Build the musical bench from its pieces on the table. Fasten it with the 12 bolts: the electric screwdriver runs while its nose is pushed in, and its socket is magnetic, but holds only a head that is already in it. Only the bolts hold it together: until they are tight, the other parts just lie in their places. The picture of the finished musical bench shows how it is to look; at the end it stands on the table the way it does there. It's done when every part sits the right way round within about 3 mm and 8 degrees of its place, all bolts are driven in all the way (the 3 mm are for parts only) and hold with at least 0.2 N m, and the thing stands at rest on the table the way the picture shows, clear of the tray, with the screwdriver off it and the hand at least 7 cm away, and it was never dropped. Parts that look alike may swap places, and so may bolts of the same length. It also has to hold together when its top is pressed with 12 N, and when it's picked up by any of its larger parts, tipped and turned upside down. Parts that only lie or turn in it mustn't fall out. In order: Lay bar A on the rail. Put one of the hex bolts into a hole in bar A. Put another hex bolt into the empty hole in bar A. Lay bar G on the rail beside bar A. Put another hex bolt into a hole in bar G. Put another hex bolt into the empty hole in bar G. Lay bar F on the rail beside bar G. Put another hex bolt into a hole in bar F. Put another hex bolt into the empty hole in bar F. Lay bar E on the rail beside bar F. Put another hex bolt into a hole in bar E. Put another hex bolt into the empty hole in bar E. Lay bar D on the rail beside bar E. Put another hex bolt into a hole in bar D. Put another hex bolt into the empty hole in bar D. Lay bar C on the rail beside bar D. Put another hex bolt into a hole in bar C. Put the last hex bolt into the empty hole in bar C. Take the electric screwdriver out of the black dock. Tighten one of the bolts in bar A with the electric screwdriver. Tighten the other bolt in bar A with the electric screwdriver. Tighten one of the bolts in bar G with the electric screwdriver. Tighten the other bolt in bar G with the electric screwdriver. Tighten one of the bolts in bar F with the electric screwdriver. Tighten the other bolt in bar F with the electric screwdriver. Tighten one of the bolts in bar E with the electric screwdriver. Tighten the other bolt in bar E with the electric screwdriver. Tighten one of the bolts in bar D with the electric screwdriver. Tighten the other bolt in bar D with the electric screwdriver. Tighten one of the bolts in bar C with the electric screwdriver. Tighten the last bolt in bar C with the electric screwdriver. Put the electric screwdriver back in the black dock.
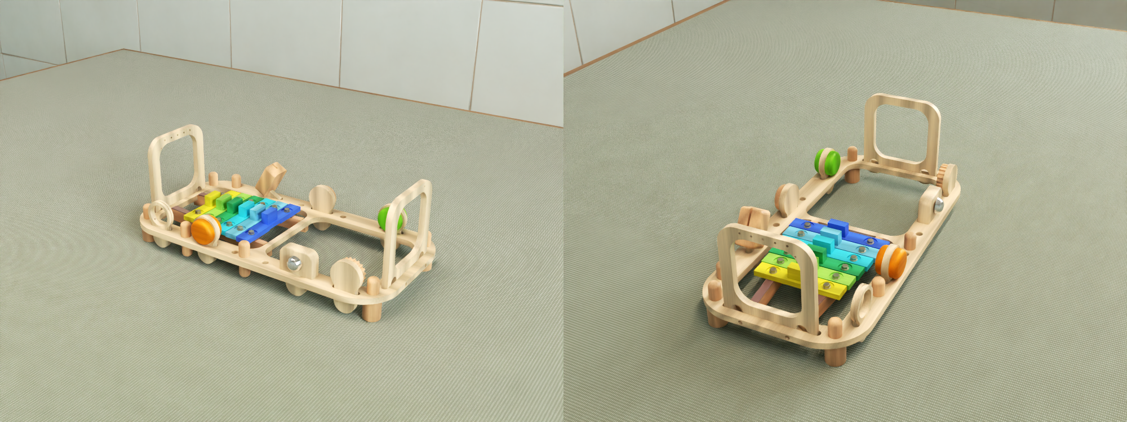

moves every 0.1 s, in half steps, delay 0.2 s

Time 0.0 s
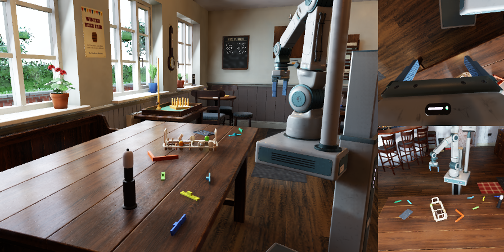C510 R619529623501600499434499425110e629428546

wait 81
R488500498
R472502496500500500493
R445502487
R418502479500500500468
R401504473
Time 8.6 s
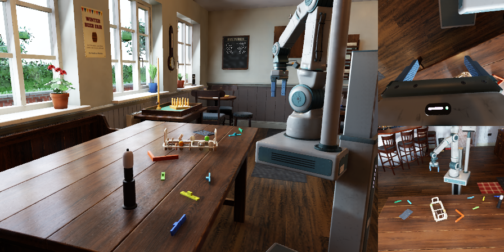C510 R615530622501600499434499425103e628428546

R395508472500500500470
R395508472
R393504472499500502481
R393504472
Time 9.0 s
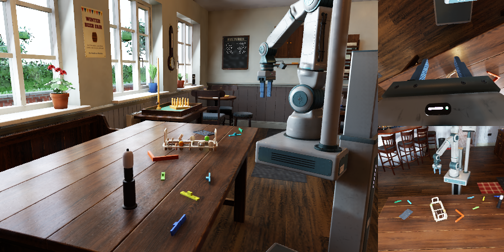C510 R594531617501600499434500425046e625428547

R393508476
R397514477
R400516476
R399518474
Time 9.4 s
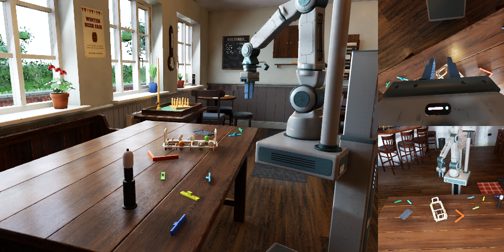C510 R574532612501600499434500425029e620428551

R397520473
R398524476
R402526477
R418522479
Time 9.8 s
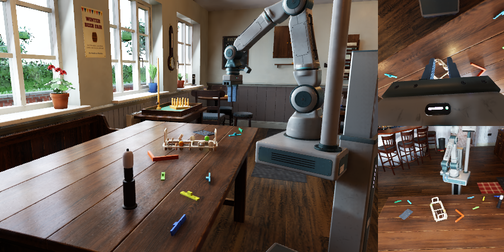C510 R549536606501600499434500425029e605430559

R437516480
R456510485
R472506494
R486504497
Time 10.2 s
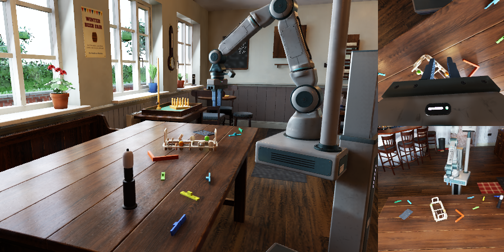C510 R534540602501600499434500425029e597433562

hold
hold
hold
hold
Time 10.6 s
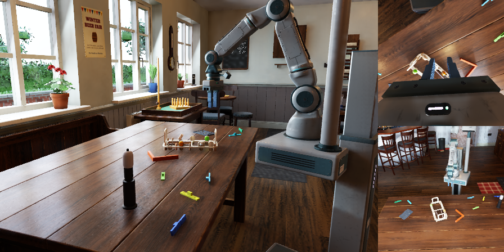C510 R530541600501600499434499425029e595433563

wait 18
R501500503
B500500501
R502500501
B501500502
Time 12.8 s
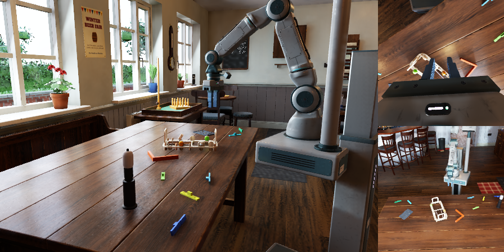C510 R530541601500600499434499425029e595433563

R502500501 B501500503
B501500504
R504500501500502500500 B501500504
R506498502 B501500505
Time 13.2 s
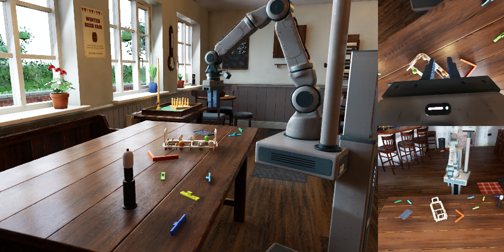C510 R530541600500600499434499424029e594433563

R505500504 B501500505
R507500505500502500500 B501500505
R507500505 B501500506
R509500505500502500500 B502500506
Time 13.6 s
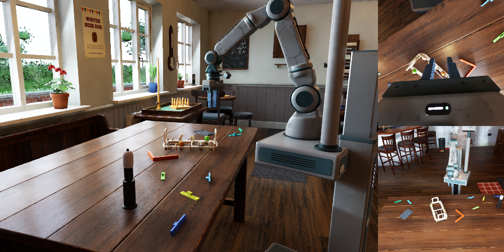C510 R530541600500600499435499424029e594433563

R509500505500502500500 B502500507
R508500507500502500500 B502500507
R508500507500502500500 B502500508
R510500508500504500500 B502500508
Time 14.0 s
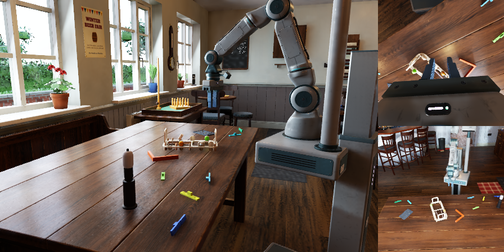C510 R530541600500600499435499424029e594433562

R512500509 B502500509
R512500509500504500500 B502500509
R512500509 B503500510
R512500509501504498500 B503500510
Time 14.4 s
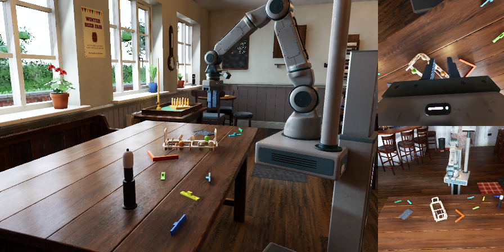C510 R530541599500600499435499424029e594433562

R513500511 B503500511
R515500512500504500500 B503500511
R515498512500504500500 B503500512
R515500512500504500500 B503500512
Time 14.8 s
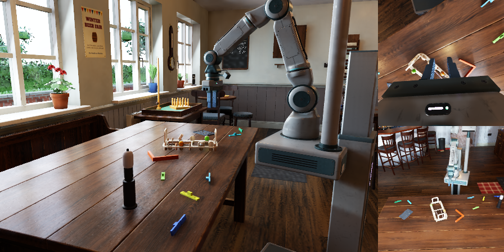C510 R529541599501600499435500424029e593433562

R515500512500504500500 B503500512
R516500513500506500500 B503500513
R516500513500506500500 B504500514
R516500513500506500500 B504500514
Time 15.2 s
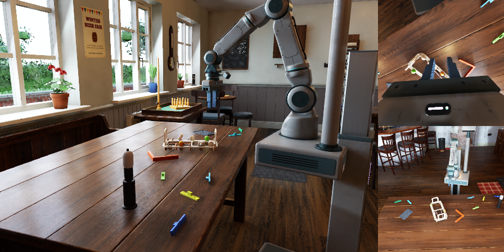C510 R529541599501600499435499424029e592432561

R518500515500504500500 B504500514
R520500516500504500500 B504500515
R520500516500506500500 B504500515
R518500515500506500500 B504500516
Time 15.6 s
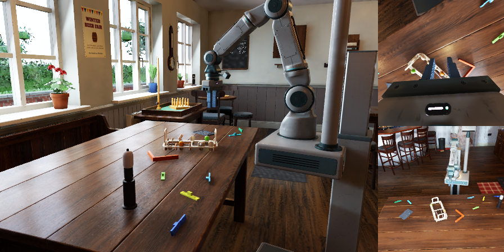C510 R529541599501600499436499423029e592432561

R519498518500506500500 B504500516
R521498519500506500500 B504500517
R521500517500506500500 B504500517
R521500517500508500500 B504500517
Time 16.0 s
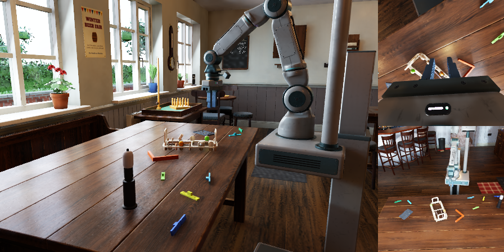C510 R529541598501600499436499423029e591431560

R523500519500508500500 B505500518
R523500519500506500500 B505500518
R523500519500506500500 B505500519
R523500519500508500500 B505500519
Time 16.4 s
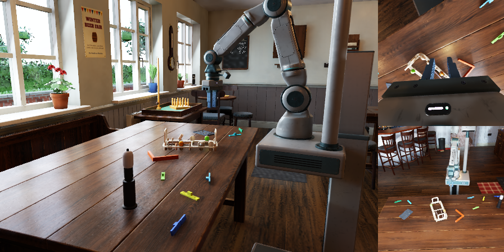C510 R529541598500600498436499423029e590431559

R524500520500508500500 B505500519
R524500522500508500500 B505500519
R526500523501508498500 B505500520
R526500523501508498500 B505500521
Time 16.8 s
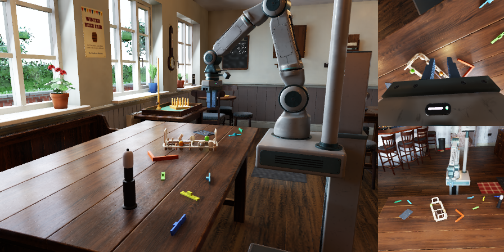C510 R529541598500600498436499423029e590430559

R526500521500508500500 B506500521
R526500521500508500500 B506500521
R527500523500508500500 B506500521
R527500523500508500500 B505500521
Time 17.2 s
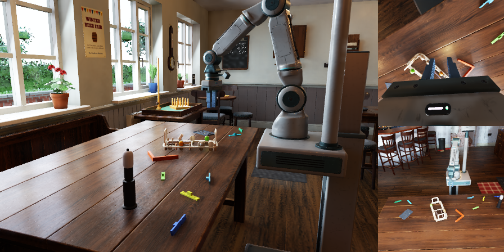C510 R529541598501600499436499423029e589430558

R527500523500508500500 B505500522
R527500523500508500500 B506500522
R527500523500508500500 B506500523
R529500526500510500500 B506500523
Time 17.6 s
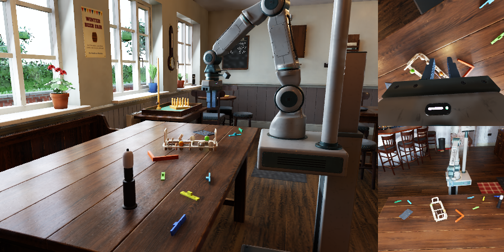C510 R529541598500600498436499423029e588430557

R530500527500510500500 B506500523
R529500526500510500500 B506500523
R529500526501508498500 B506500523
R529498524501508498500 B506500524
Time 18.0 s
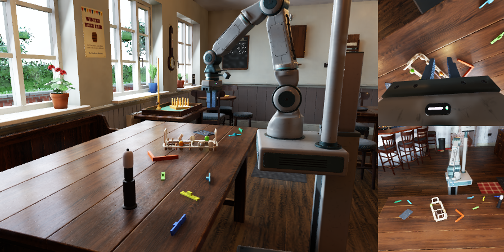C510 R528541598500600498436499423029e586429556

R531498525500510500500 B507500524
R530500527500510500500 B507500525
R530502527500510500500 B506500525
R530500527500510500500 B506500525
